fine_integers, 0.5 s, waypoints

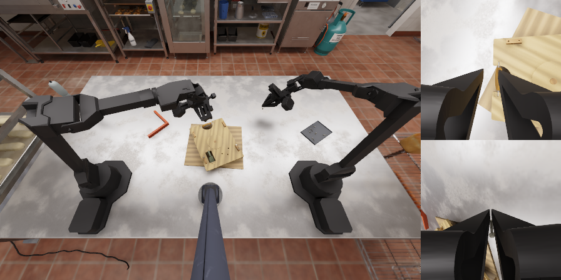R 452 -291 844, 4 60 -80, -22 -77 -60, 2. L 340 8 937, 39 -29 -87, -89 -34 -29, 15. Head 0 60. Camera -93 0 1412, 50 0 -87, 0 -100 0
45189,-29109,84413,-24748,2881,442,177,33992,811,93687,24436,-17991,7987,1510,6,10462

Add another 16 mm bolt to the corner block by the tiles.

43956,-19303,86112,-22607,5487,2849,0,34770,390,92877,24436,-17991,7987,1510,6,10462
